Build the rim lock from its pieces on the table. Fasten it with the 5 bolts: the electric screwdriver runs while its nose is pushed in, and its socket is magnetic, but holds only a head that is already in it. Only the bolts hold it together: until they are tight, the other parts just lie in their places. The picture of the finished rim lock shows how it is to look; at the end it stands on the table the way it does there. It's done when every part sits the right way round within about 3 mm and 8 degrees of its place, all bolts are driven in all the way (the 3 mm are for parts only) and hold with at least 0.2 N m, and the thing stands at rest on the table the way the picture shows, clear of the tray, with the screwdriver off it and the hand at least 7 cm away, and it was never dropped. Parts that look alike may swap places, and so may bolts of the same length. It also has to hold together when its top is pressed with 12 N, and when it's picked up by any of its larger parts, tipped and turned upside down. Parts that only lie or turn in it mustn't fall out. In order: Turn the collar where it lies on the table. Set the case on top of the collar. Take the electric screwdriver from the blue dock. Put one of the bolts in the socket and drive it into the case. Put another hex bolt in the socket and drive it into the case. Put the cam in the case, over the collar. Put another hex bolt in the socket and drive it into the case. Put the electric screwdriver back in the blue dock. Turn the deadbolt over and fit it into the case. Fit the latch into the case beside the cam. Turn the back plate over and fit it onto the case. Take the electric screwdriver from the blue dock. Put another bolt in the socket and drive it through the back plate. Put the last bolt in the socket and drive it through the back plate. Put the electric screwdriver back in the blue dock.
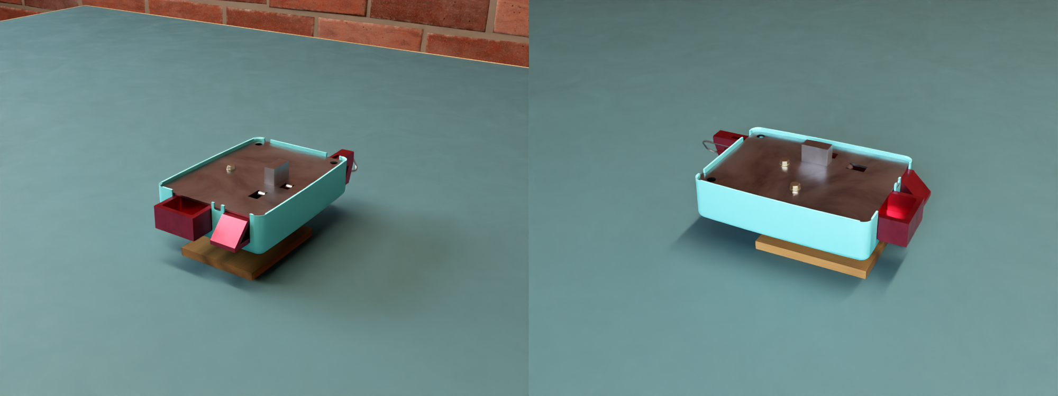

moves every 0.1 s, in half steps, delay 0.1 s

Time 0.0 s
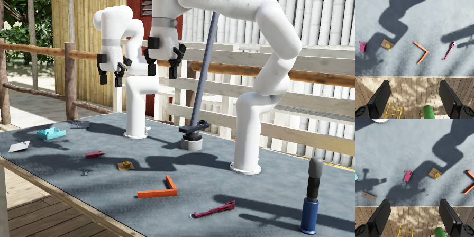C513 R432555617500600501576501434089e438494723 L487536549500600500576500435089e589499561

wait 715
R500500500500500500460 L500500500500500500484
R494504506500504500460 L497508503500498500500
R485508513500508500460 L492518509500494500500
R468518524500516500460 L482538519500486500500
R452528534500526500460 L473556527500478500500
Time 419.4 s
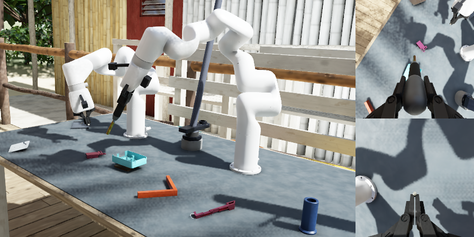C513 R398607663530595494414524455002e417536763 L451562580458587527526484595035e557506636

R542504401480480494500 L500498500
R540502402479480496500e430518457
R540500405477480497500
R540498405477480497500
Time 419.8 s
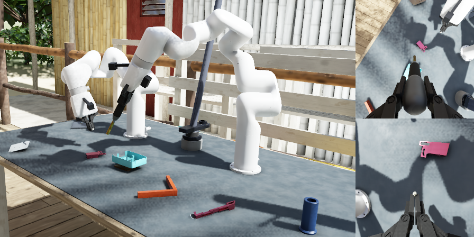C513 R406608644536592487423522440002e405538755 L451562580458587527526484595035e557506636

R542498403477480497500e436520440
R542500401479480496500
R540498402479480496500
R539496404477480497500e448526424
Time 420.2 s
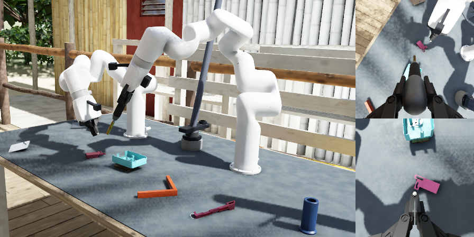C513 R415608623541589479434514426002e391542741 L451562580458587526527484595035e557506636

R536498409477482497500
R535500419480484497500
R526498439486488497500
R515498459490494499500
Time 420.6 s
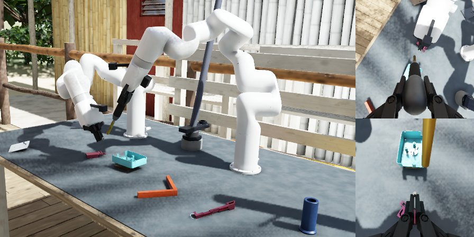C513 R424608603547584473446504416002e381547724 L451562580458587526527484595035e557506636

R504500479
hold
hold
hold
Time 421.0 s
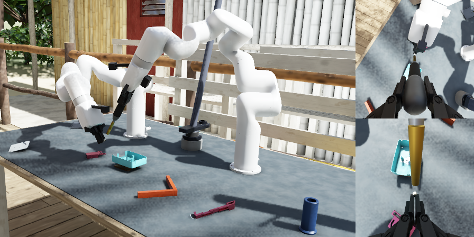C513 R426607598549582471448500414002e379548719 L451562580458587527527484595035e557506636

hold
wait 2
Re507466496
R500498500e523420489
Re534400483
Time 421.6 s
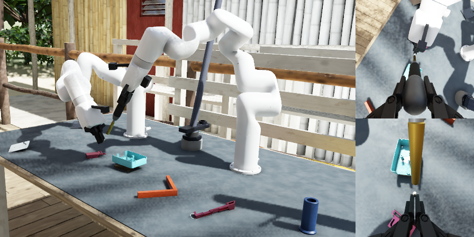C513 R426607598549583471448500414002e381539718 L451562580458587527527484595035e557506636

Re542402480
Re545412477
Re549420476
Re552426473
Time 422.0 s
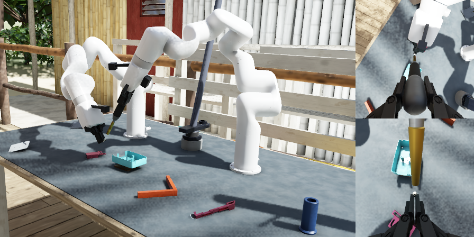C513 R426607598549582471448500414002e388524715 L451562580458587527527484595035e557506636

Re554434471
Re558440470
Re558446470
R500500500e559452468
